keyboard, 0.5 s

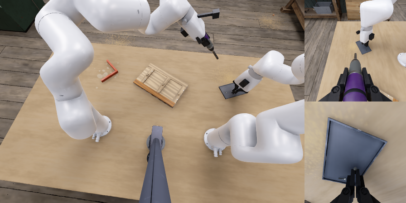R 527 746 416, -17 98 -12, 60 0 -80, 2. L 255 472 546, 74 67 -9, -12 0 -99, 29. Camera 785, 0 91 41, 100 0 0

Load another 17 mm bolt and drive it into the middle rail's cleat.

R> a6 r27 w6 q27 x2 L> x29
